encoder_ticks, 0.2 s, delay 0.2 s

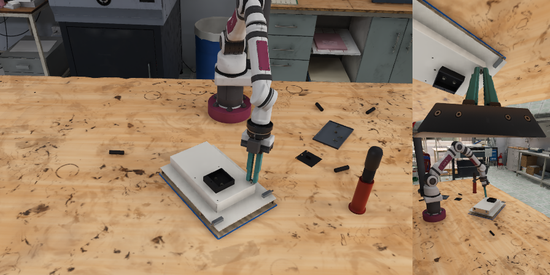R joints -9 40 95 -19 42 29, 470 57 81, 16 -6 -98, 41 91 2, 8. Camera 1276 -46 815, -80 -3 -60, -4 100 0
1942,2508,3129,1835,2524,2377,8

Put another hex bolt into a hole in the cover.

1942,2511,3134,1836,2514,2382,5
